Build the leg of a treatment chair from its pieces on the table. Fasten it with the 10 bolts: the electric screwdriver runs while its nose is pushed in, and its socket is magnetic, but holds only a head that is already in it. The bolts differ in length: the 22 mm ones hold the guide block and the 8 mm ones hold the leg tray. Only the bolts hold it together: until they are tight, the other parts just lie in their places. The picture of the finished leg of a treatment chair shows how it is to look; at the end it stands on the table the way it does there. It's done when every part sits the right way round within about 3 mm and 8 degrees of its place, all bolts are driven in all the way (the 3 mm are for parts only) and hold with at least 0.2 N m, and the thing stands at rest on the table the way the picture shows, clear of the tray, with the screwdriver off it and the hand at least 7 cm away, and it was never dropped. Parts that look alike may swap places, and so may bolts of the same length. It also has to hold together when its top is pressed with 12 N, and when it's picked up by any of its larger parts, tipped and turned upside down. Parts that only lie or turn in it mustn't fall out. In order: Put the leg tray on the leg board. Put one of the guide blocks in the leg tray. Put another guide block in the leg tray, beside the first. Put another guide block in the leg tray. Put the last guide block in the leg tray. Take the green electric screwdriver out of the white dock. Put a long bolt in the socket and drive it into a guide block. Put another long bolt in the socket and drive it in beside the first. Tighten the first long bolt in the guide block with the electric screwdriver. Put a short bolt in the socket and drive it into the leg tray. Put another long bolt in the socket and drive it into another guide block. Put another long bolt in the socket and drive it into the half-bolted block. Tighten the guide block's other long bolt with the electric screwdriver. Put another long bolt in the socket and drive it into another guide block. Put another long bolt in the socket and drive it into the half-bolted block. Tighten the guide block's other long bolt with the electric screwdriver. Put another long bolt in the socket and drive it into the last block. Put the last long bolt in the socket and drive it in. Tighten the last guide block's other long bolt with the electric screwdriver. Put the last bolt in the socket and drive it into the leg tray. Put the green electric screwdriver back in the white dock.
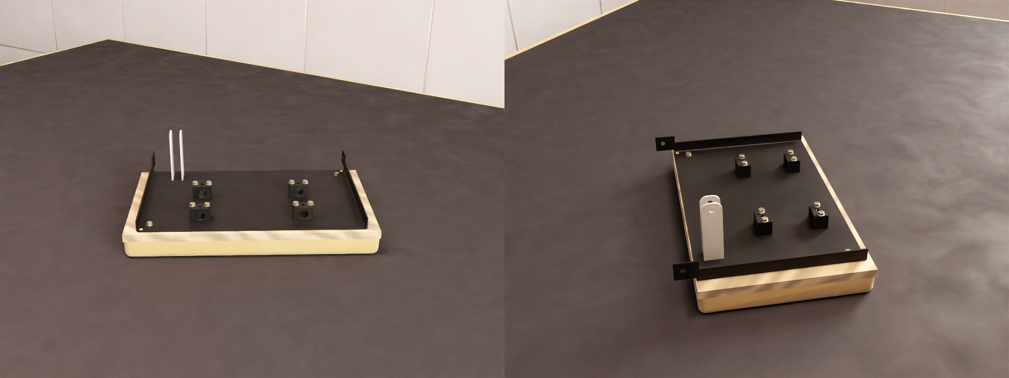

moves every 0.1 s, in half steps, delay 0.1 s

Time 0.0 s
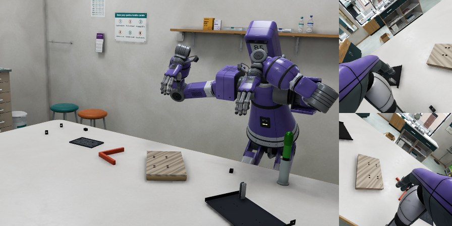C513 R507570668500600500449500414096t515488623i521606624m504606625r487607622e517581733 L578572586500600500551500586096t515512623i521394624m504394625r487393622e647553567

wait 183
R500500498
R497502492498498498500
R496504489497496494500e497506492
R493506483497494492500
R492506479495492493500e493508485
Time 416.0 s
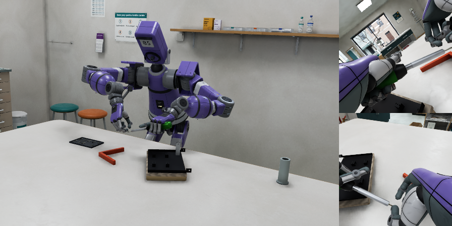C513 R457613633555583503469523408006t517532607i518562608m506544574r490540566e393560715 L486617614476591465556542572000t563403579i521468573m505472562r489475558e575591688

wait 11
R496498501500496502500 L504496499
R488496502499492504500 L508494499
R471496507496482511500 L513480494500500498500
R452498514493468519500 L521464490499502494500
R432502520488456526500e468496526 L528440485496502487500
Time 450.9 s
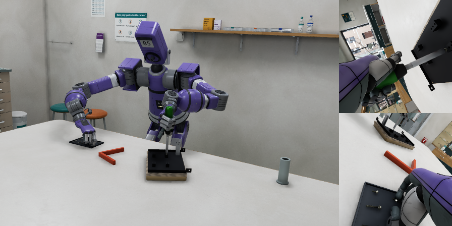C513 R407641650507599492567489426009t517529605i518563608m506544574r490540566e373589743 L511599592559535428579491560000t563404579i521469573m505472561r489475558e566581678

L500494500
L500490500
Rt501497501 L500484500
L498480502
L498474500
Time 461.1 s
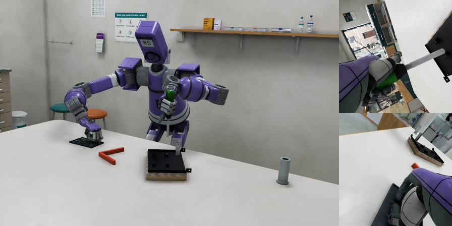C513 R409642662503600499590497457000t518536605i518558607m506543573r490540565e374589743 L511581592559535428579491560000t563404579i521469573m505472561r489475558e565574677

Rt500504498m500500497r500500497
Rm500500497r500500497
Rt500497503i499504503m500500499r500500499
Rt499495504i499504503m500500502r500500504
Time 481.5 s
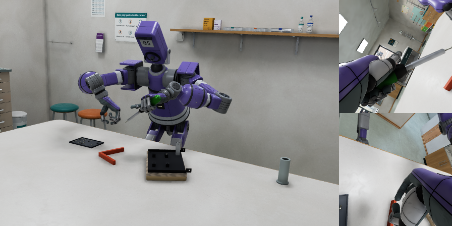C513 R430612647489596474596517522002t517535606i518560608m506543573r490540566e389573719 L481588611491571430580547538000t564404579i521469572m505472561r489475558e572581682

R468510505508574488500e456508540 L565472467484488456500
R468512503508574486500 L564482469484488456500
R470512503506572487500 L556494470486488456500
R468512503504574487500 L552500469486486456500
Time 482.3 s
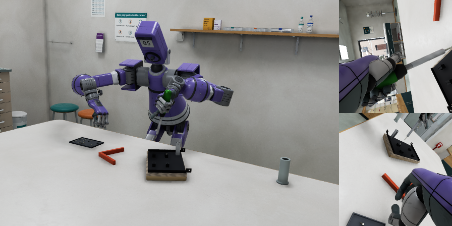C513 R417618649491599494569502427003t517534607i518560608m506543574r490540566e374576737 L505586597541544420589501547000t564404579i521469572m505471561r489475558e571575680

R469524507496574487500 L518540487496494478500
R469528509494574487500 L513534492498496488500
R469532509492574487500 L508522497
R469540509490568490500 L504512499
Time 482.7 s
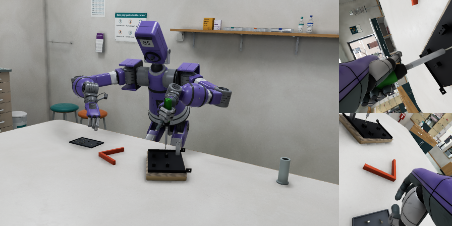C513 R411623651497600494524495403003t517534607i518560608m506543574r490540566e370580744 L509592594550535421586491550000t564404579i521469572m505471561r489475558e570578680

R475546508491556493500e497524517 L502504500
R483544505495538497500 L500500500
R492534503498520498500
R498522500
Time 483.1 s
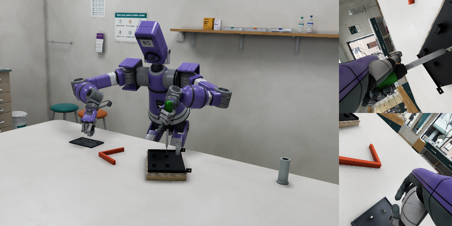C513 R406631652499599490489490401003t517534607i518560608m506543574r490540566e370584746 L509594594550535421586491550000t564404579i521469572m505471561r489475558e570578681

hold
hold
hold
hold
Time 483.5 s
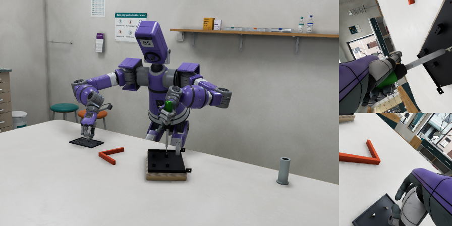C513 R406633652499599489488489401003t517534607i518560608m506543574r490540566e370585746 L509594594550535421586491550000t564404579i521469572m505471561r489475558e570578680

hold
hold
hold
hold
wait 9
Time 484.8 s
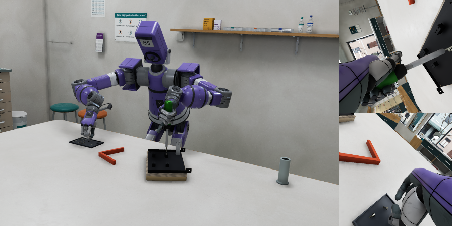C513 R406633652499599489488489401003t517534607i518560608m506543574r490540566e370585746 L509594594550535421586491550000t564404579i521469572m505471561r489475558e570578681

hold
hold
hold
hold
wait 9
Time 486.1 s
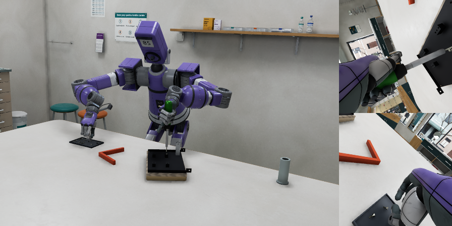C513 R406633652499599489488489401003t517534607i518560608m506543574r490540566e370585746 L509594594550535421586491550000t564404579i521469572m505471561r489475558e570578681

hold
hold
hold
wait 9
L498502502
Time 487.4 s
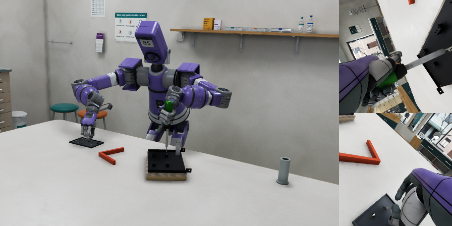C513 R406633652499599489488489401003t517534607i518560608m506543574r490540566e370585746 L509594594550535421586491550000t564404579i521469572m505471561r489475558e570578681

L498506502
L498510502
L500508500
L500508500
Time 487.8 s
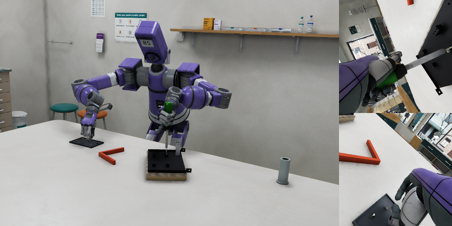C513 R406633652499599489488489401003t517534607i518560608m506543574r490540566e370585746 L509595594550535421586491550000t564404579i521469572m505471561r489475558e570579681

L500506502
L500508502
L502508502
L502510500
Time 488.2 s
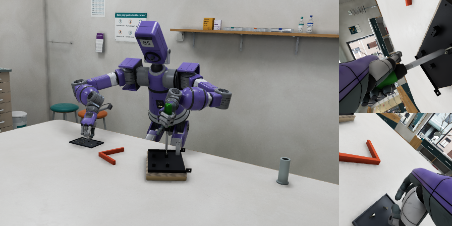C513 R406633652499599489488489401003t517534607i518560608m506543574r490540566e370585746 L509597594550535421586491550000t564404579i521469572m505471561r489475558e570580681

L500508500
L500508500
L500508502
L502506502
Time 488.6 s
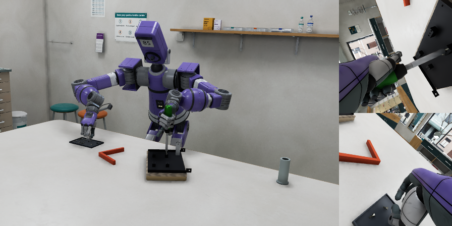C513 R406633652499599489488489401003t517534607i518560608m506543574r490540566e370585746 L509599594550535421586491550000t564404579i521469572m505471561r489475558e571580681

L500504502
hold
hold
hold
hold
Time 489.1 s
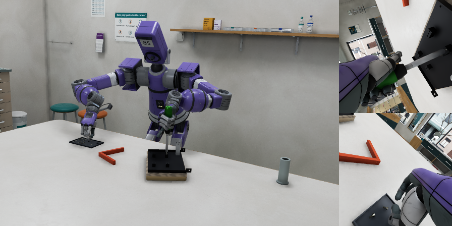C513 R406633652499599489488489401003t517534607i518560608m506543574r490540566e370585746 L509599594550535421586491550000t564404579i521469572m505471561r489474558e571581681

hold
hold
hold
hold
hold
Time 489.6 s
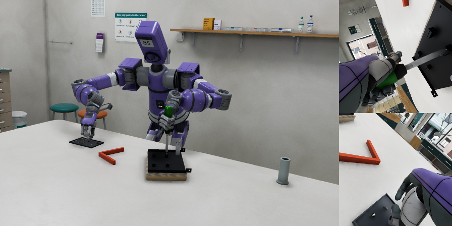C513 R406633652499599489488489401003t517534607i518560608m506543574r490540566e370585746 L509600595550535421586491550000t564404579i521469572m505471561r489474558e571581681

hold
hold
hold
hold
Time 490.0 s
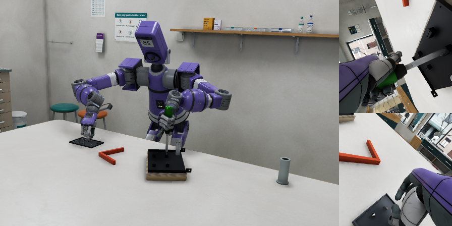C513 R406633652499599489488489401003t517534607i518560608m506543574r490540566e370585746 L509600595550535421586491550000t564404579i521469572m505471561r489474558e571581681

hold
hold
hold
hold
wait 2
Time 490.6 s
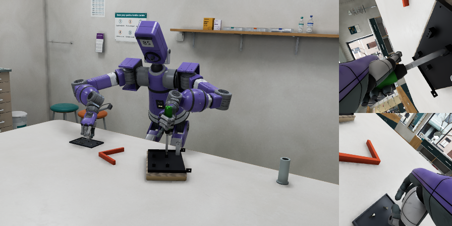C513 R406633652499599489488489401003t517534607i518560608m506543574r490540566e370585746 L509600595550535421586491550000t564404579i521469572m505471561r489474558e571581681

hold
hold
hold
hold
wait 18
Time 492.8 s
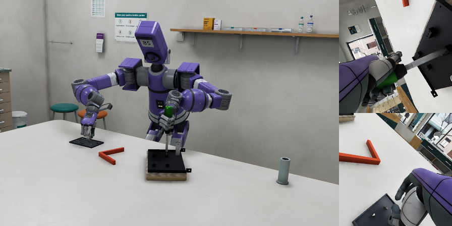C513 R406633652499599489488489401003t517534607i518560608m506543574r490540566e370585746 L509600595550535421586491550000t564404579i521469572m505471561r489474558e571581681

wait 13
L500500498
hold
L500500498
L498500498
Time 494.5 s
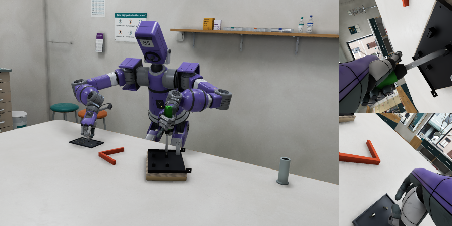C513 R406633652499599489488489401003t517534607i518560608m506543574r490540566e370585746 L509600594550535421586491550000t564404579i521469572m505471561r489474558e570581681

hold
hold
L502498502
hold
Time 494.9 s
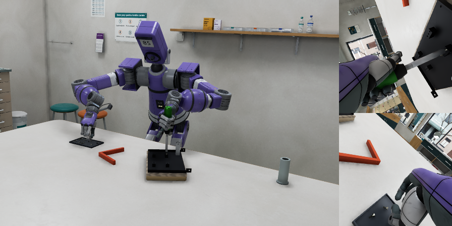C513 R406633652499599489488489401003t517534607i518560608m506543574r490540566e370585746 L509600594550535421586490550000t564404579i521469572m505471561r489474558e570581681

hold
hold
hold
hold
hold
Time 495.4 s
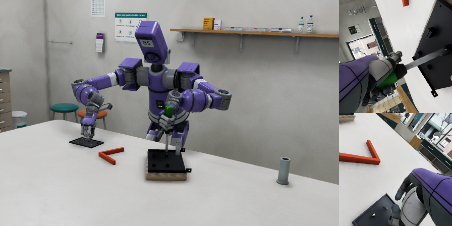C513 R406633652499599489488489401003t517534607i518560608m506543574r490540566e370585746 L509600594550535421586491550000t564404579i521469572m505471561r489474558e571581681

hold
hold
hold
hold
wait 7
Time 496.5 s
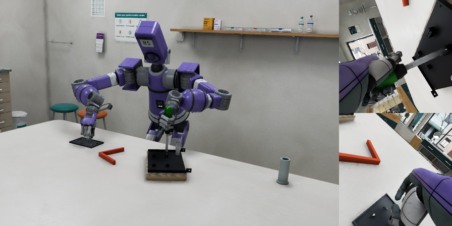C513 R406633652499599489488489401003t517534607i518560608m506543574r490540566e370585746 L509600594550535421586491550000t564404579i521469572m505471561r489474558e571581681

hold
hold
L500504500
L500514500
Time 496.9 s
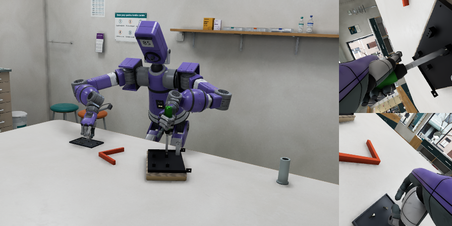C513 R406633652499599489488489401003t517534607i518560608m506543574r490540566e370585746 L509600594550535421586491550000t564404579i521469572m505471561r489474558e571581681

L500522500
L500526500
L500520500
L500516500
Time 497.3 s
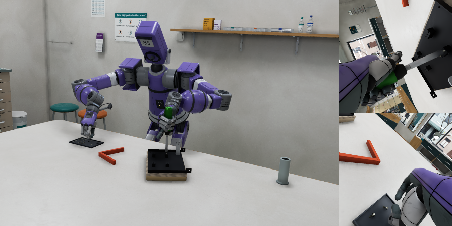C513 R406633652498599489488489401003t517534607i518560608m506543574r490540566e370585746 L509601594549535421586492550000t564404579i521469572m505471561r489474557e570582681

hold
hold
hold
hold
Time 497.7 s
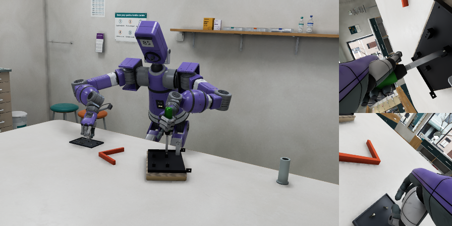C513 R406633652499599489488489401003t517534607i518560608m506543574r490540566e370585746 L509601594549536421586491550000t564404579i521469572m505471561r489474557e570581681

hold
hold
hold
hold
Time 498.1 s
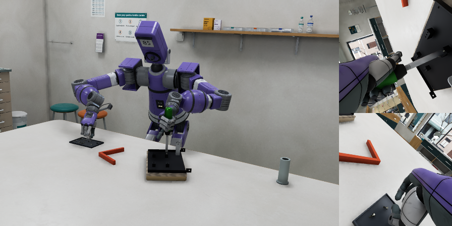C513 R406633652499599489488489401003t517534607i518560608m506543574r490540566e370585746 L509601594549536421586491550000t564404579i521469572m505471561r489474557e570582681

hold
hold
hold
Le488560510
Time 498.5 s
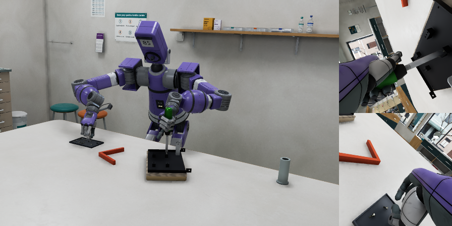C513 R406633652498599489488489401003t517534607i518560608m506543574r490540566e370585746 L509601594549536421586491550000t564404579i521469572m505471561r489474557e570582681

L498514500
hold
hold
L500514502
